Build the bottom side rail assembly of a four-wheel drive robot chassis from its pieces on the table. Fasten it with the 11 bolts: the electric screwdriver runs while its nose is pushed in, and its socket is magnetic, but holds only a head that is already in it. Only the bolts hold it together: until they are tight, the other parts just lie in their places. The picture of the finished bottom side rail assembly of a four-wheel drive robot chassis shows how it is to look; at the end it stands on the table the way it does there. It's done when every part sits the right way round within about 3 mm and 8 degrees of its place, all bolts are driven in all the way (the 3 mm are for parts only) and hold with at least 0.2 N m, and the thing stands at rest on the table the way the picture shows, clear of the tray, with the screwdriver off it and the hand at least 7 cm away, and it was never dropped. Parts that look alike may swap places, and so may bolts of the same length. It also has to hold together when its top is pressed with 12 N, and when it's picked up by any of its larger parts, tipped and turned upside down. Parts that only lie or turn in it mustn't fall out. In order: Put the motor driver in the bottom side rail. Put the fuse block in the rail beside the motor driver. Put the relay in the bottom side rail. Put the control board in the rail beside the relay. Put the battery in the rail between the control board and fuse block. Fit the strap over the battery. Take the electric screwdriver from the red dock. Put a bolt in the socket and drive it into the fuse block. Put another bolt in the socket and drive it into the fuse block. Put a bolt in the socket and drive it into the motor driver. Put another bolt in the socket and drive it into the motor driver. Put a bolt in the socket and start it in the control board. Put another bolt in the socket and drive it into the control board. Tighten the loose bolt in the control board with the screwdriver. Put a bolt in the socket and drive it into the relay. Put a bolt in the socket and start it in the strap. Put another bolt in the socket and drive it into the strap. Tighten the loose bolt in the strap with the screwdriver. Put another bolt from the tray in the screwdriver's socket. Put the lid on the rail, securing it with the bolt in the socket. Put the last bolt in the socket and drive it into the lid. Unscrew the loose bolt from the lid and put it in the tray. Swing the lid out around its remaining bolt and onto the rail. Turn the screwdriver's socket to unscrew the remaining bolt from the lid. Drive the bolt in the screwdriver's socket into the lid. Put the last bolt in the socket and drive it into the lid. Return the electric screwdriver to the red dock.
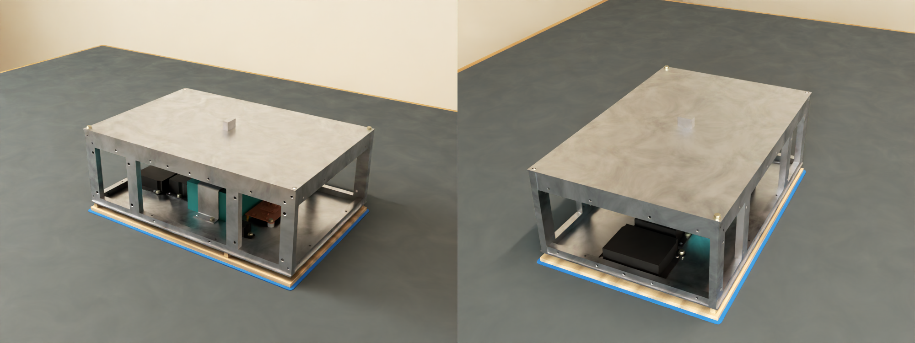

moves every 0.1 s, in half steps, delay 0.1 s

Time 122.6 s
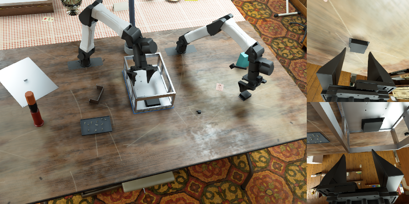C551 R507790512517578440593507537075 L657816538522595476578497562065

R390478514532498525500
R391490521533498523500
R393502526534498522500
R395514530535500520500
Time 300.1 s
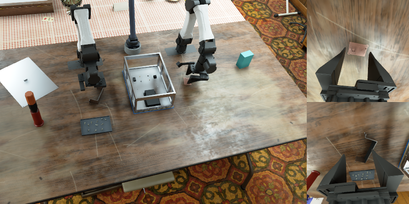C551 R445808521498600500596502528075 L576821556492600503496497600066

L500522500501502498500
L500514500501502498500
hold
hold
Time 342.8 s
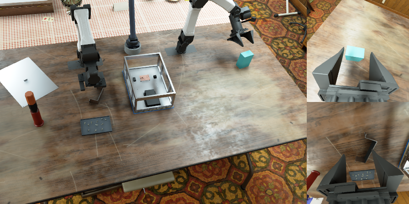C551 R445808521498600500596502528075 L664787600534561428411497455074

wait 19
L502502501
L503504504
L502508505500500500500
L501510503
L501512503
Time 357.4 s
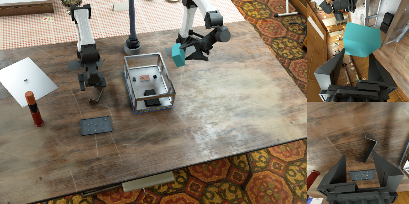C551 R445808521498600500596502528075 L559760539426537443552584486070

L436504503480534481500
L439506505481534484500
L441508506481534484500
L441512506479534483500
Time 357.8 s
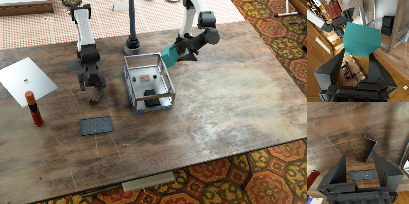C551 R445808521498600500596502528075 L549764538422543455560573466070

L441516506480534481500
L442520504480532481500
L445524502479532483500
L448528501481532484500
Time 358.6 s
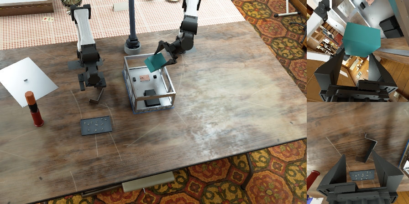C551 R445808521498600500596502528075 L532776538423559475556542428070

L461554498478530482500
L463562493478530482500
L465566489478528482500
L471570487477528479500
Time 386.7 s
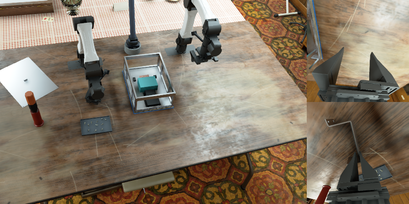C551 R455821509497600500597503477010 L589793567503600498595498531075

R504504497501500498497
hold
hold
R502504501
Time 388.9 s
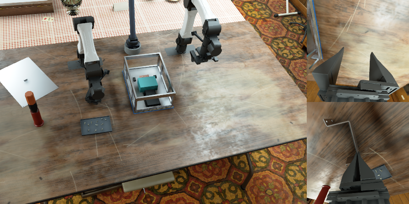C551 R456821509497600500597503478002 L589793567503600498595498531075

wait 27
R502500501 L500498500500502496500
R504496502 L501494498497502492500
R512488508499500497500 L497490496492504485500
R521478515497498496500 L495484493488508478500
R536466527495494493500 L492476489484512474500
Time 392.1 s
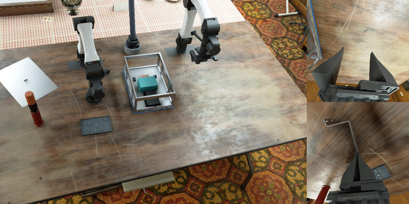C551 R456821509497600500598503478002 L589792567508600496595494529075

R548456538494488490500 L491470487480516472500
R553450549494482486500 L488466485480520474500
R556446557492478485500 L485462486479524476500
R553440558490472484500 L480462490477526479500
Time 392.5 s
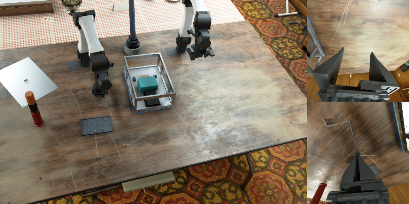C551 R463814514502600496599497484002 L587788566522596485596482522075

R551434555490468484500 L477462493479530480500
R546434550492466485500 L474462494479532483500
R544436547492466485500 L471462492481534484500
R544438547494464486500 L470462494483534485500
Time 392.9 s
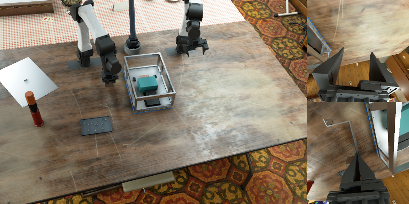C551 R475801526515598491599486506002 L583781564531588465595469505075

R547440548494462486500 L468464497483534485500
R553444554496462487500 L468466502485536486500
R559448561496464487500 L468466502484536487500
R566452569498466486500 L467468503484538487500
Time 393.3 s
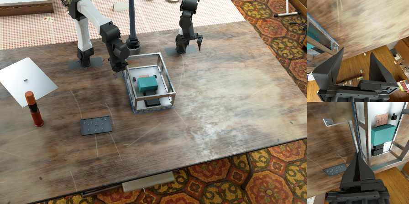C551 R483790535526596491593478530002 L577775564529581448591460488075

R569460577500466487500 L467470503487538487500
R569468584505470487500 L466474505487536487500
R569474591506472487500 L465476507487536487500
R565480593508476488500 L463476511487538487500
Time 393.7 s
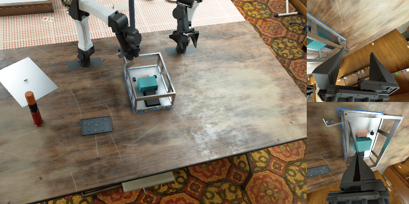C551 R496783549535594498581471550002 L572769565520573435582451470075

R561484593509480487500 L463474511487538487497
R557488596510484485500 L464476513487538487500
R553490594510486485500 L465480516487536487497
R546492586510488485500 L463482515488536489500
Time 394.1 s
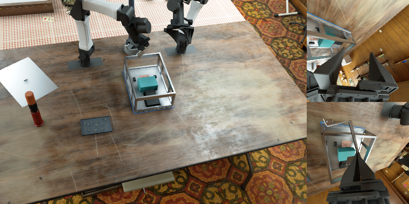C551 R508780567542590508570462560002 L565765567508566425567441456072

R537492577510490485500 L461484516488538489497
R526494560507492486500 L462484517486538488500
R515494541505494489500 L463488520487538487497
R509496522504498493500 L462492521487538487500
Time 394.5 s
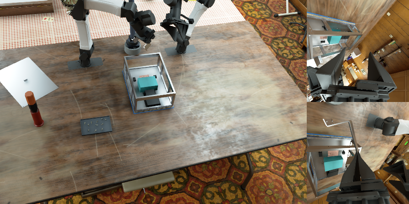C551 R515779581550585516562452562002 L559762569494559420550432446066

L461494523486538488497
L461494525486538488500
L461496525486536488497
L462498526486536488500
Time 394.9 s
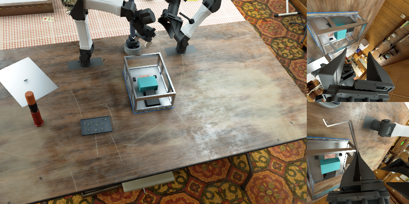C551 R516779583552584517561450562002 L552761573477553418530424442060

L464502527485538490497
L463504528485538490500
L462504530485538490497
L460508531485538490500
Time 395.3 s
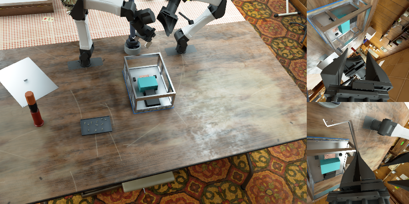C551 R516779583552584517561450562002 L546761578461547421511417445054

L460512536485538490497
L461516537485536490500
L462518539486536488497
L461522541486538488500
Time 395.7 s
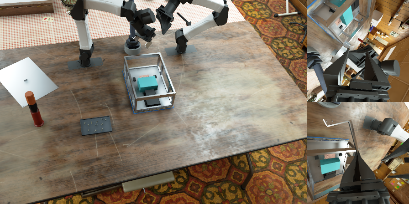C551 R516779583552584517561450562002 L538764584444543429492412453048

L460524543486538488500
L460528543487536487500
L460528540488534485500
L459532533491532482500
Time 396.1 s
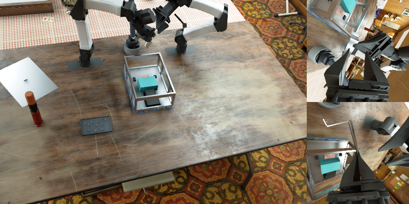C551 R516779583552584517561450562002 L531768591432543441474410465045

L456536525493532479500
L456534511495526479500
L460528500498520481500
L468520493501514485500
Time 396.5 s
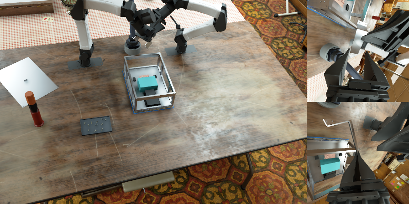C551 R516779583552584517561450562002 L523774595427549453457413476045

L478514491501508489500
L487506494
L493502496501502498500
hold
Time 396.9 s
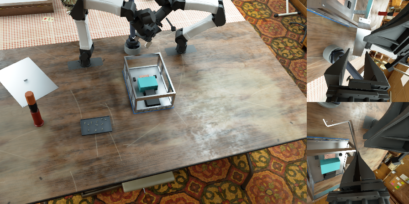C551 R516779583552584517561450562002 L518778593429556457448417478045

hold
hold
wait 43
L494500499499500502500
L488504496
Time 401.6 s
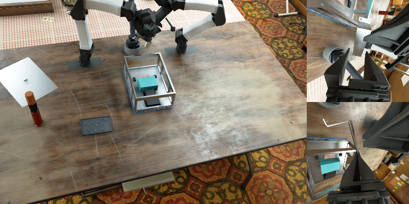C551 R516779583552584517561450562002 L518778593429556458448417478045

L486506493496500503500
L487508491496500503500
L487510491
L487510491
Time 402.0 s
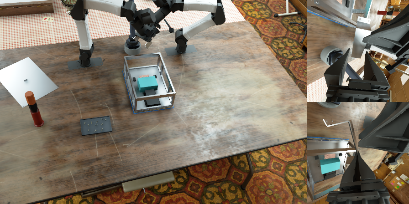C551 R516779583552584517561450562002 L516779592428554457449416480045

L490506493
hold
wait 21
L497500501
L496500504
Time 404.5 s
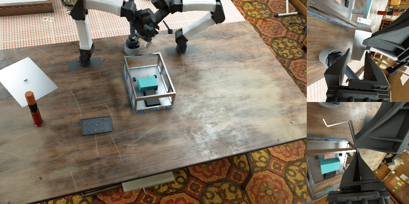C551 R516779583552584517561450562002 L514780591428554457449416480045

L496500504
L496498503499500502500
hold
hold
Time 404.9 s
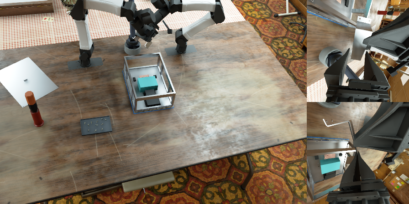C551 R516779583552584517561450562002 L514780591428554457449416480045

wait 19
L500498500500500500496
hold
hold
hold
L500500500500500500496
hold
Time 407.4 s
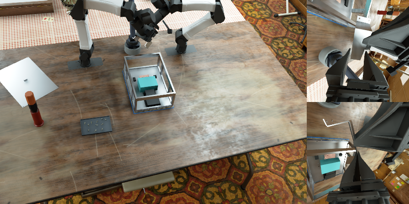C551 R516779583552584517561450562002 L514780591428554457449416480037

L499500502500500500496
hold
L500500500500500500496
hold
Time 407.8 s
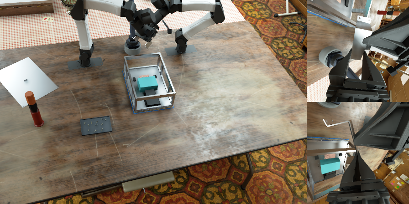C551 R516779583552584517560450562002 L514780591428554457449416480032

hold
hold
L500500500500500500496
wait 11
L500500500500500500514
L500500500500500500506
hold
hold
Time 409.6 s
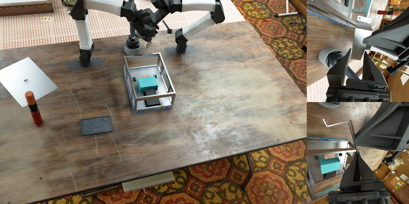C551 R516779583552584517560450562002 L514780591428554457449416480038

hold
L502498501
L504496502
hold
L502498501
hold
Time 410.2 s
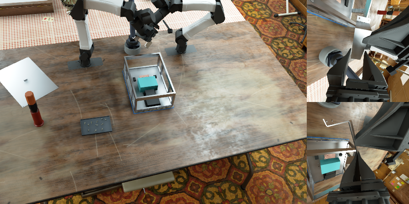C551 R516779583552584517560450562002 L514780591428554457449416480038

L500500500500500500496
hold
L500500500500500500496
hold
L501498498499500502496
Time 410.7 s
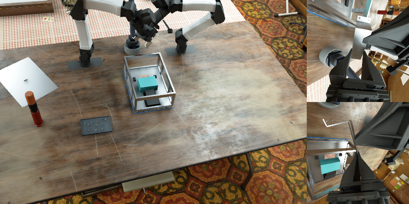C551 R516779583552584518560450562002 L514780592428554457449416480032

hold
hold
hold
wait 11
R502498501501500498515
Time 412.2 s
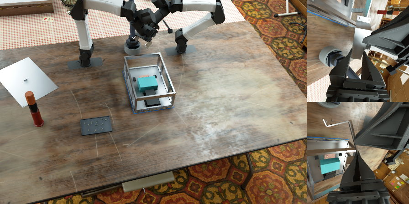C551 R516779583552584517560450562002 L514780592427554457450416480032

R502498501500500500514 L497498501
hold
L496496498
L496494498499498502500
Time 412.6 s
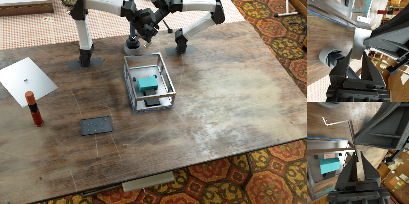C551 R516778583552584517560450562016 L514780592428554457449416480032

hold
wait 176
R498500499
R496496498
R492488498 L500494500
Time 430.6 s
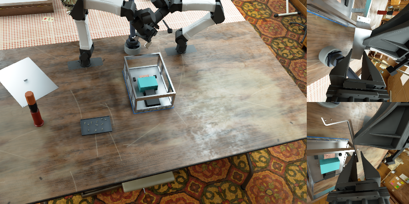C551 R516778583552584517560450562016 L514780592428554457449416480032

R487478495 L503488504498500499500
R481470493 L507480508497500496500
R477464488 L515468510497498492500
R471462481501504498500 L523458507497496487500
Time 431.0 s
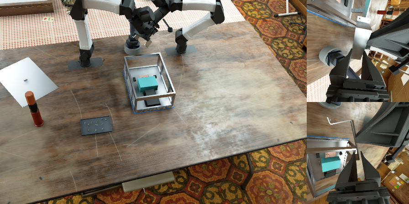C551 R514775583552584517560450562016 L514778592428554457448417481032

R465464467502510496500 L536450496496494485500
R455470455500514496500 L547446479498490481500
R443480444497518496500 L555450458505486482500
R430492435496522498500 L557458444509480487500
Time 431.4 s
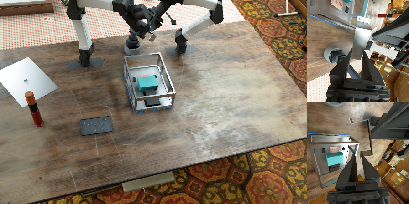C551 R508768577554583515563448558016 L520769592435561454441422480032

R422510434492524503500 L556472434517476493500
R414524434489522508500 L549480429521474502500
R410534434486518515500 L540486430524474510500
R411538433484516523500 L530490432523474516500
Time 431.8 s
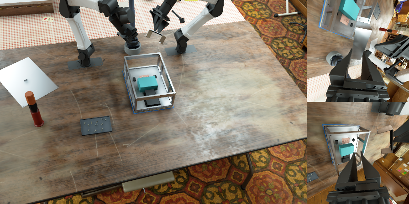C551 R496768566556583504570450551016 L529763583445568451441427465032

R414540430483514529500 L523494431522474522500
R415540428484512532500 L518494429521476529500
R416540426487512534500 L513496430520478530500
R416540426493512537500 L508496430520478530500
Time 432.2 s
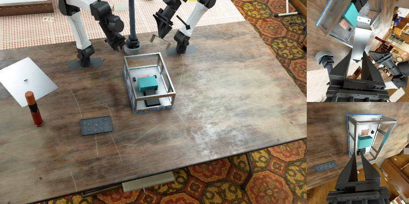C551 R480774552543590489582467548016 L535762570446569453458429444032

R419536425497512537500 L506500431521478529500
R420536424501512534500 L506502431522478527500
R422536425505514530500 L503506432525478526500
R423540430510516525500 L499512435526480524500
